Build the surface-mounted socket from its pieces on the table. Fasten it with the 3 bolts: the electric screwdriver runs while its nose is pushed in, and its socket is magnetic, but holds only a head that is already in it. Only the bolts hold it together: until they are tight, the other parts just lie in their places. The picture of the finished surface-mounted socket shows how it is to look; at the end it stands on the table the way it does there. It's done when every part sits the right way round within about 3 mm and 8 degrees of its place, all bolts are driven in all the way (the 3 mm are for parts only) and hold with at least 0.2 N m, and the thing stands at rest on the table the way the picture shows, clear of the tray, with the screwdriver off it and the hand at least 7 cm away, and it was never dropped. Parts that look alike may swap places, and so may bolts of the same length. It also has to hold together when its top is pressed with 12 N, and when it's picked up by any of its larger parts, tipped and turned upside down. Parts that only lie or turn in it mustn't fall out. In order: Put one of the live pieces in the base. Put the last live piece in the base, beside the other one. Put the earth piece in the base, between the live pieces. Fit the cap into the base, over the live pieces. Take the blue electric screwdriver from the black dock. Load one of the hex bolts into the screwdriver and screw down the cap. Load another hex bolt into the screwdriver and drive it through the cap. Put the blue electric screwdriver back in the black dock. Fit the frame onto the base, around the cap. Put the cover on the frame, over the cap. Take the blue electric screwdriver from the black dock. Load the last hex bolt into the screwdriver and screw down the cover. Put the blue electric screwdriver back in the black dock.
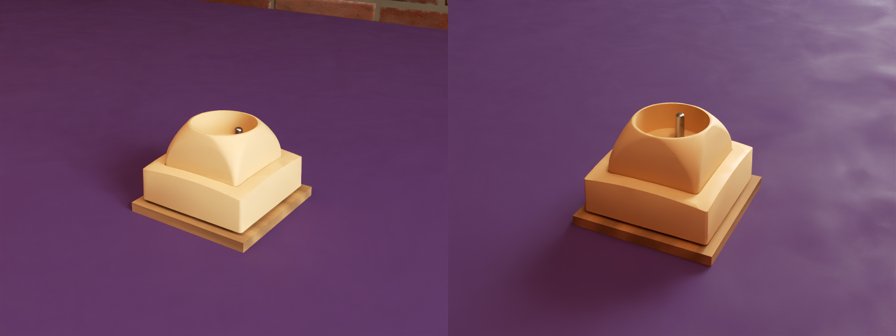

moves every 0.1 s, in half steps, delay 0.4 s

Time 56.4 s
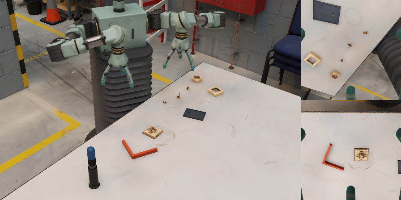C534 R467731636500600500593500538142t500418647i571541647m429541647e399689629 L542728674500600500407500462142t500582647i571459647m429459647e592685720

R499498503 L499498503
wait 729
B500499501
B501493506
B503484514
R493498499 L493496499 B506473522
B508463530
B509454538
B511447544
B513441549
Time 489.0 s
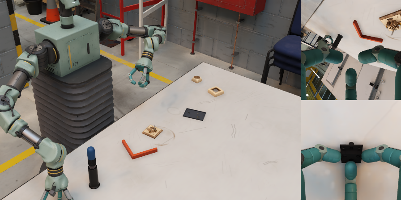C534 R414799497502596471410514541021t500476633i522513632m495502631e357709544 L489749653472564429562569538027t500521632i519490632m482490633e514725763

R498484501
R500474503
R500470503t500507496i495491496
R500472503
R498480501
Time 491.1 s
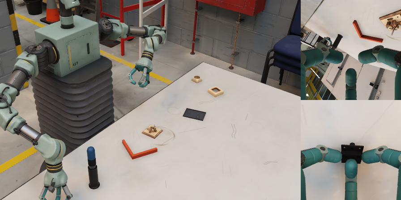C534 R414793497502596472410514541017t500477633i521515633m501500627e356707544 L489749653472564429562569538027t500521632i519490632m482490633e514725763

hold
hold
hold
hold
hold
hold
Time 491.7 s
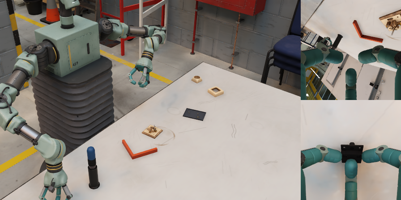C534 R414793497502596472410514541018t500477633i522514633m501500627e356707544 L489749653472564429562569538027t500521632i519490632m482490633e514725763

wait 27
R500486503
R498474501
R498450501
R497426502
R500404503
R500390503
R497382502
R498380504
R498378504
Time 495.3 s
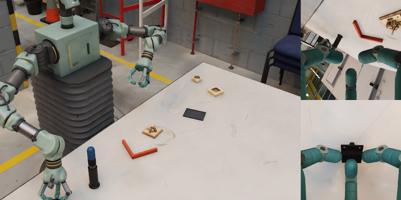C534 R414786497502596471410514541018t500477633i522514633m501500627e354704544 L489749652472564429562569538027t500521632i519490632m482490633e514725763

R500380503m499500500e501450504
R498384501
R498394501
R498412501
R498434501
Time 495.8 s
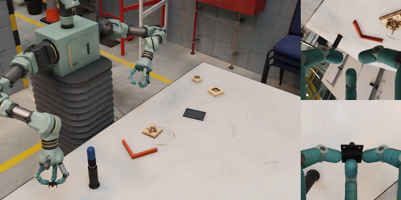C534 R414762497503596471410515541018t500477633i522514633m501500627e349695545 L489749653472564429562569538027t500521632i519490632m482490633e514725763

R500460500
hold
hold
hold
hold
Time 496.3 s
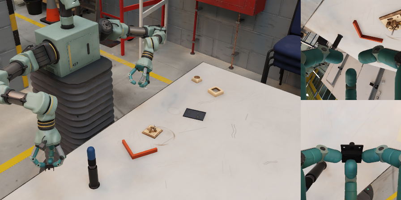C534 R414740497503596471410515541017t500477633i522514633m500500627e349686546 L489749653472564429562569538027t500521632i519490632m482490633e514725763

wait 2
B500505500
B500518500
B500533500
B500546500
R510486515 B500555500
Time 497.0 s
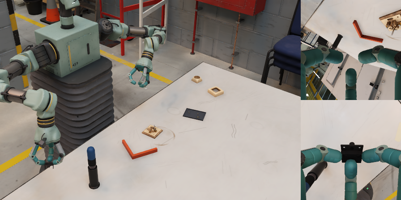C534 R414738497502596471410514541017t500477633i522514633m500500627e350685546 L489749653472564429562569538027t500521632i519490632m482490633e514725763

R502492509498502501500 B500558500
B500555501
B500546501
B500534500
B500519500
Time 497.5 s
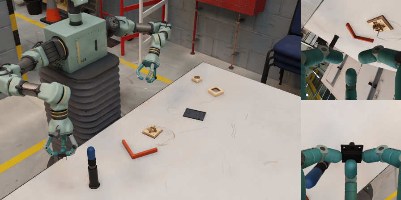C534 R425738512502596471410514541017t500477633i522514633m500500627e361685561 L501749667472564428562569538027t500521632i519490632m482490633e525725779

R492504493
hold
hold
hold
hold
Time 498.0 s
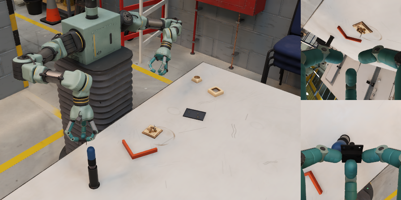C534 R439738530501596471410514542017t500477633i522514633m500500627e375686578 L515749685472564428562569538027t500521632i519490632m482490633e539726794

hold
hold
hold
hold
hold
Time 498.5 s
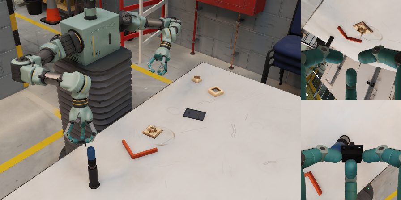C534 R439739529502596471410514542017t500477633i522514633m500500627e375685578 L514749684472564429562569538027t500521632i519490632m482490633e539725795

hold
hold
hold
hold
hold
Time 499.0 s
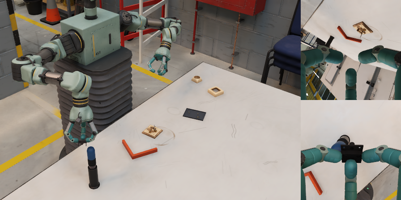C534 R439738529502596471410514541017t500477633i522514633m500500627e375685578 L514749684472564429562569538027t500521632i519490632m482490633e539725795

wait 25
R503498508501498502500
R512500519502496503500
R526504536505490506500
R542508561509484511500
R557512580513478513500
R568516597515472516500
R574518604518470516500
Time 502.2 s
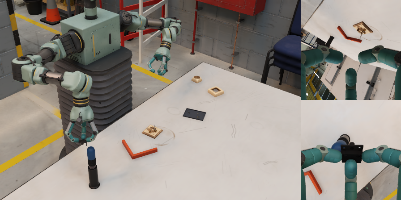C534 R440739530501596472410513541017t500477633i522514633m500500627e376685578 L514749684472564428562569538027t500521632i519490632m482490633e539725795

R576520610519468518500
R578518612521468517500
R579518611521468514500
R579520611521468514500
R578520609521468511500
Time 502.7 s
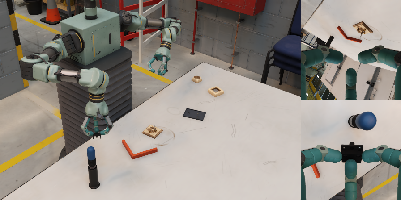C534 R452742547496598481403501525017t500477633i522514633m500500627e386683577 L514749684472564429562569538027t500521632i519490632m482490633e539725795

R577520608521468511500
R577522608523470510500
R577522608523470510500
R578524609525470509500
R578522609525468509500
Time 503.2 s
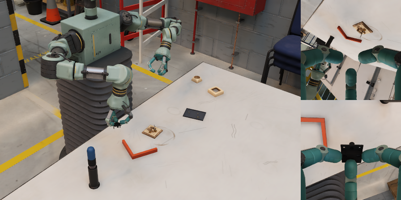C534 R470747571487599494401487500017t500477633i522514633m500500627e407681577 L514749684472564428562569538027t500521632i519490632m482490633e539725795

R578520609526468507500
R577522608525470506500
R573526603524472504500
R564542592521476504500
R552562576517482502500
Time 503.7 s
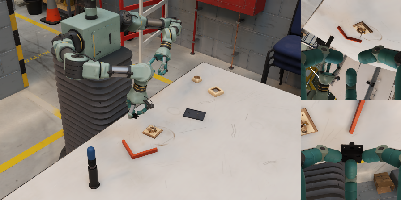C534 R487753596479597507405481474017t500477633i522514633m500500627e430684583 L514749685472564428562569538027t500521632i519490632m482490633e539725795

R538584559513488500500
R525598539
R513598523
R505584513
R501564507499500498500
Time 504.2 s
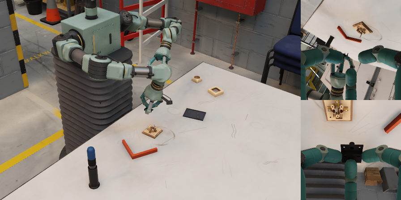C534 R503761618471594518414483452017t500477633i522514633m500500627e451692594 L514749685472564428562569538027t500521632i519490632m482490633e539725795

R498542504
R498522501
R497508500
hold
hold
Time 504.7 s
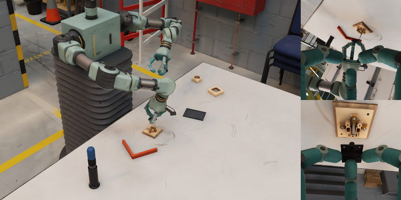C534 R507781623471593521415485449017t500477633i522514633m500500627e457706598 L514749685472564428562569538027t500521632i519490632m482490633e539725795

hold
hold
hold
hold
hold
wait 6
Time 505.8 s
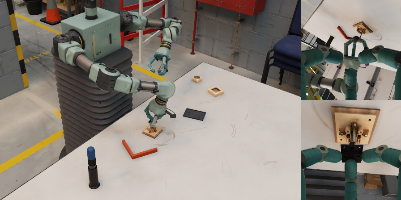C534 R507784624471594520415485449017t500477633i522514633m500500627e457708599 L514749685472564428562569538027t500521632i519490632m482490633e539725795

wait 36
R494498499498504501500
R493496498497508502500
hold
hold
hold
R496498501
hold
hold
hold
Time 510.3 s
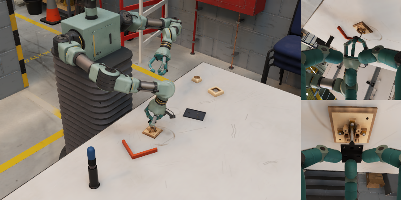C534 R507784623471594520414483452017t500477633i522514633m500500627e457708598 L514749685472564428562569538027t500521632i519490632m482490633e539725795

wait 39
R497498500
R497500500
R499504498500502500500
R497508500
R497510500
R497510500
R497508500
R497508500
R497508500
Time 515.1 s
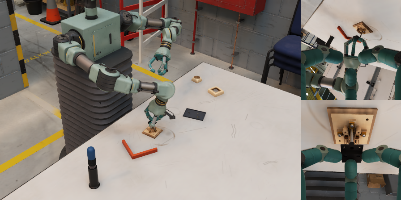C534 R507785623471593520413483453017t500477633i522514633m500500627e457708599 L514749685472564428562569538027t500521632i519490632m482490633e539725795

R496508498
R496508498
hold
R497502500
hold
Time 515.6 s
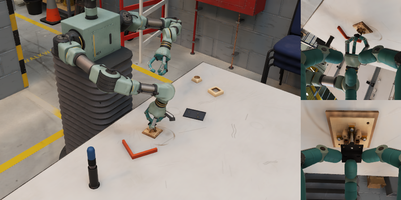C534 R507787623471593520413483453017t500477633i522514633m500500627e458710599 L514749685472564428562569538027t500521632i519490632m482490633e539725795

hold
hold
hold
hold
hold
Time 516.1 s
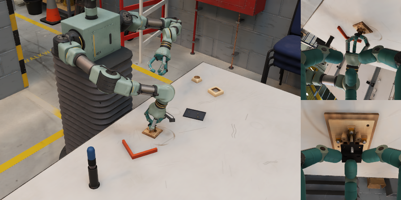C534 R507789623471593520413483453017t500477633i522514633m500500627e458711599 L514749685472564428562569538027t500521632i519490632m482490633e539725795

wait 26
Ri494490495
hold
hold
hold
hold
R496498501
hold
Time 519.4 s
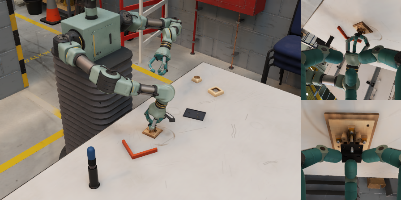C534 R507789623471593520413483453017t500477633i522514633m500500627e458711599 L514749685472564428562569538027t500521632i519490632m482490633e539725795

R497500502
R497502502
R497504502
R496506501
R497506500
R497508500
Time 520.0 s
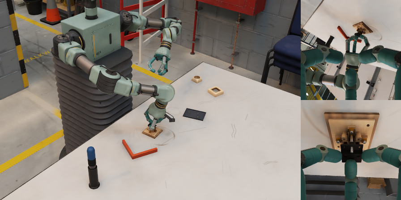C534 R507789623471593520413483453017t500477633i522514633m500500627e458711599 L514749685472564428562569538027t500521632i519490632m482490633e539725795

R497508500
R497508500
R497506500
R497506500
hold
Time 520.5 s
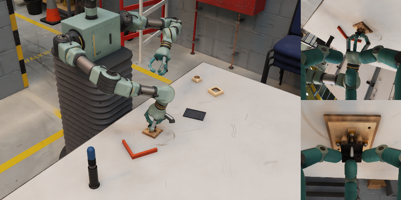C534 R507791623471593520413483453017t500477633i522514633m500500627e458712600 L514749685472564428562569538027t500521632i519490632m482490633e539725795

hold
hold
hold
hold
hold
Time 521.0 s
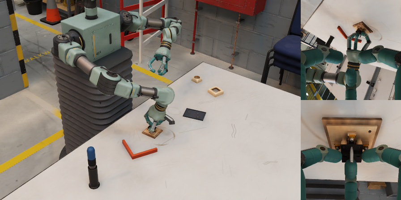C534 R507793623471593520413483453017t500477633i522514633m500500627e458714600 L514749685472564428562569538027t500521632i519490632m482490633e539725795

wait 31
Rt500506497i494493496
Rt500503498i498496498
Rt500499500i501500500
Rt500498500i502501500m498501500
Rt500496500i503502500m497502500
Rt500495500i504502500m495503500
Rt500492500i508504504m484509503
Rt500497500i505502502m479512505
Ri501500499m481511505
Rt500502500i497498497
Ri496497497
Rm497502500
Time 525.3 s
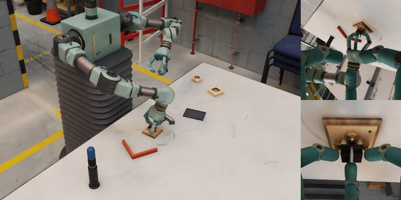C534 R507793623471593520413483453028t500471633i526516634m495503628e458714600 L514749685472564428562569538027t500521632i519490632m482490633e539725795

hold
Ri499500500m499501500
hold
hold
hold
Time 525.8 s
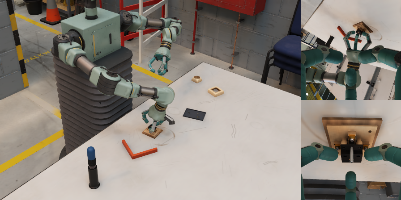C534 R507793623471593520413483453042t500471633i526515632m476514632e458714600 L514749685472564428562569538027t500521632i519490632m482490633e539725795

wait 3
R496496501
R496490501
R497476500
R497464500
R497452500
R496448501
R497452500
R497464500
R497478500
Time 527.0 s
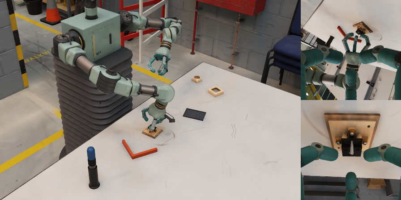C534 R507789623471594520413483453042t500471633i525515632m475515632e458712599 L514749685472564428562569538027t500521632i519490632m482490633e539725795

hold
hold
hold
hold
hold
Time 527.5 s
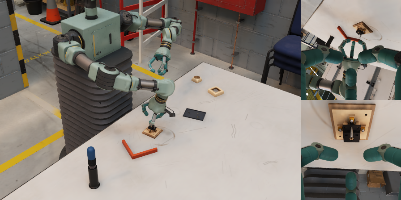C534 R506781623471594520413483453042t500471633i525515632m475515632e457706598 L514749685472564428562569538027t500521632i519490632m482490633e539725795

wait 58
Rt500499501i501500502m499500502
Rt500490508i509505509m491505509
Rt500474514i525514515m475514515
Rt500461513i538522513m462522513
Rt500461506i536521506m464521506
Rt500472500i524514499m476514499
Rt500485498
hold
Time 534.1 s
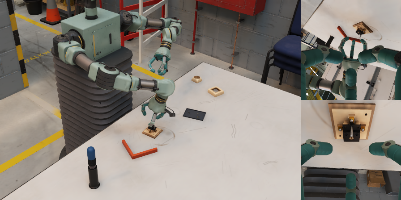C534 R506781623471593520413483453076t500454644i540523645m460523645e457706598 L514749685472564428562569538027t500521632i519490632m482490633e539725795

Rt500497499
hold
hold
hold
Rt500501500
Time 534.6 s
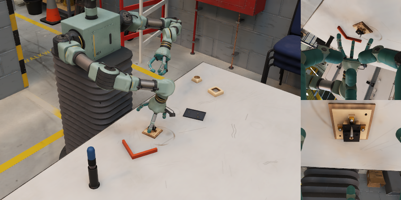C534 R506781623471593520413483453142t500418647i570541647m430541647e457706598 L514749685472564428562569538027t500521632i519490632m482490633e539725795

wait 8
R496496498
R491486492
R484472480499502498500t500502500i499499500m501499500
R472456461498504497500
R460446440496506495500t500505500i496497500m504498500
R447444422493510495500t500507502i491495503m509495503
R440446410492512496500t500516504i479488505m521488505
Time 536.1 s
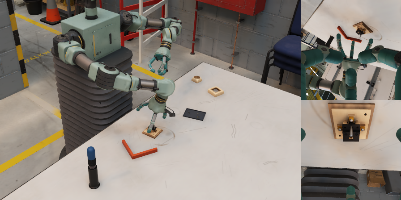C534 R506780623471593520413483453142t500418646i570541646m430541646e457705598 L514749685472564428562569538027t500521632i519490632m482490633e539725795

R433450405491514495500t500528504i464479503m536479503
R434450402491516495500t500527502i465480500m535480500
R432450401489516493500t500526498i466481494m534480494
R432450401489516493500t500488496i513508496m487508496
R431452402489516493500t500485496i524514497m476514497
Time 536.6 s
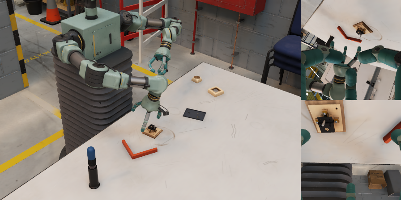C534 R498770609475595518410484459127t500427648i561535649m439535649e445697589 L514749685472564428562569538027t500521632i519490632m482490633e539725795

R432452403489516493500t500493498i519511499m481511499
R432452401489516493500t500496498i513507498m487507498
R432452401489516493500t500501499i503501499m497502499
R432450401492516493500t500499500
R434450402492516493500t500504500i498499500m502499500
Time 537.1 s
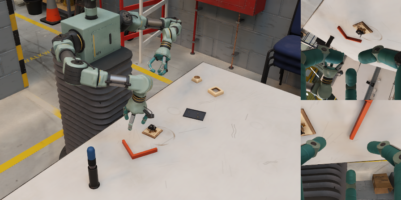C534 R484760587482597513405486471083t500443648i539523648m461523648e425689580 L514749685472564428562569538027t500521632i519490632m482490633e539725795

R434450402491516492500t500513500i485492500m515491500
R434450402491516492500t500522498i474485496m527484496
R434452402491516492500t500531494i463478489m537478489
R434454402491516492500t500501500i502501500m498501500
R434454402491518492500t500490502
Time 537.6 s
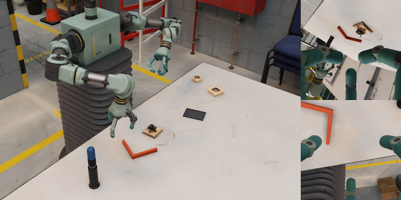C534 R469749565489599509402490484098t500443647i549528646m451529646e407683577 L514749684472564428562569538027t500521632i519490632m482490633e539725795

R436460408491516492500t500489503i516510505m484510505
R446474421492514493500t500496501i507504502m493504502
R458492439495510494500t500501500
R472514461m499500500
R482530481499504498500
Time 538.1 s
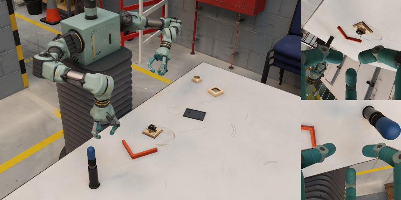C534 R455739542496600503400497497057t500460646i531517645m470517645e396680577 L514749684472564428562569538027t500521632i519490632m482490633e539725795

R492532493
R497524500
hold
R498502504
hold
